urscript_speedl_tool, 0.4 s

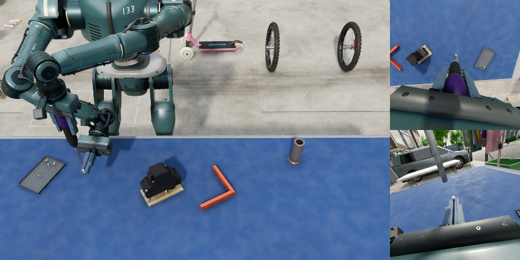R -367 913 702, -16 18 -97, -99 2 17, 2. L -366 702 688, 1 100 -1, -95 1 31, 35. Base. Camera 1035, -1 72 69, 100 1 0

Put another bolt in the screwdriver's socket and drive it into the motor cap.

speedl(in_tool([0.005, -0.007, 0.001, -0.01, 0.04, -0.02]), a=5) # right
rq_move(255) # right
speedl(in_tool([0.000, 0.000, 0.000, 0.00, 0.00, 0.00]), a=5) # left
rq_move(255) # left
set_base([0.000, 0.000, 0.000])
